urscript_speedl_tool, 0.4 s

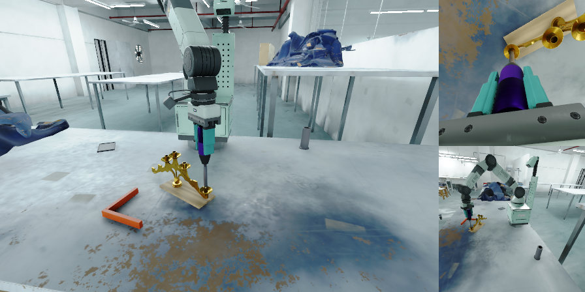R -42 218 549, 0 100 0, -55 0 84, 36. Camera 401, 0 36 93, 100 0 0

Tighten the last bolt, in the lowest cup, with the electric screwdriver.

speedl(in_tool([0.000, 0.000, 0.003, 0.00, 0.00, 0.00]), a=5)
rq_move(185)
